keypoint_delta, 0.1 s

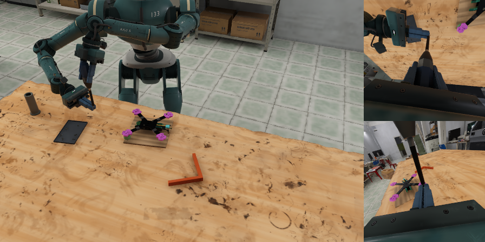R -379 767 1029, 82 16 -55, -56 0 -83, 2. L -374 619 1016, -25 89 -37, 83 0 -56, 34. Base. Camera 905, 0 63 77, 100 0 0

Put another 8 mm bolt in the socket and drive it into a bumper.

R500498500498498496503498503 L501503500470501519528501481 B500500500
